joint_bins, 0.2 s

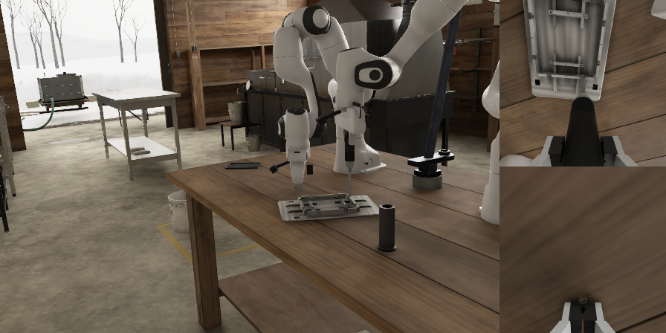R joints -12 21 13 158 -70 5 -74, 372 -265 14, 0 -1 -100, -57 -82 0, 2. L joints 29 -5 25 144 2 40 34, 332 -17 216, 3 -1 -100, -34 -94 0, 32. Camera 1281 1202 523, -42 -87 -24, -89 45 -6

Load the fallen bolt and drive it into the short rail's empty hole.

128 128 128 128 128 128 128 0 128 127 128 127 129 130 127 1
